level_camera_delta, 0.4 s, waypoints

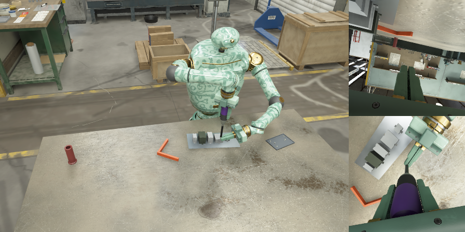R 268 815 1115, 0 100 -1, 84 0 -54, 37. L 280 977 1117, -95 21 -21, 22 0 -98, 2. Base. Camera 1090, 1 59 80, 100 -1 0

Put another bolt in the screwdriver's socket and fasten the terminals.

R500499501500498500484 L499499500500500500498 B500500500
